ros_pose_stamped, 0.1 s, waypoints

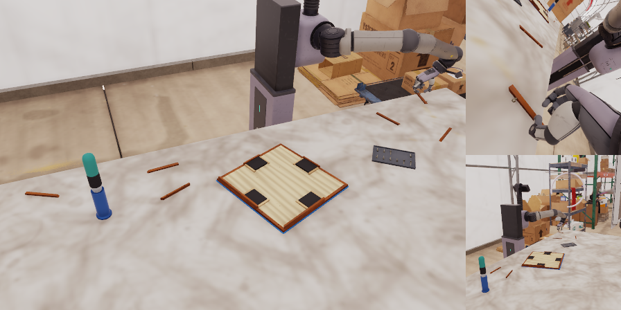R 494 -283 20, -1 2 -100, -96 27 1, 11, tips 14 23 90, 15 56 91, 6 37 62, -9 34 55. Base. Camera -863 -1484 914, 28 74 -61, 93 -36 0
pose: {position: {x: 0.4937, y: -0.2831, z: 0.0196}, orientation: {x: -0.603, y: 0.798, z: 0.009, w: 0.003}}
gripper: {position: 0.0110}
thumb: {thumb_x: 0.0144, thumb_y: 0.0228, thumb_z: 0.0905}
index: {index_x: 0.0145, index_y: 0.0557, index_z: 0.0914}
middle: {middle_x: 0.0057, middle_y: 0.0370, middle_z: 0.0625}
ring: {ring_x: -0.0088, ring_y: 0.0339, ring_z: 0.0553}
base: {forward: 0.0000, left: 0.0000, turn_left: 0.000}

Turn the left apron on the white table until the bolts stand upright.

pose: {position: {x: 0.4936, y: -0.2889, z: 0.0126}, orientation: {x: -0.601, y: 0.799, z: 0.005, w: 0.003}}
gripper: {position: 0.0109}
thumb: {thumb_x: 0.0144, thumb_y: 0.0226, thumb_z: 0.0905}
index: {index_x: 0.0142, index_y: 0.0562, index_z: 0.0914}
middle: {middle_x: 0.0057, middle_y: 0.0371, middle_z: 0.0619}
base: {forward: 0.0004, left: 0.0000, turn_left: 0.000}
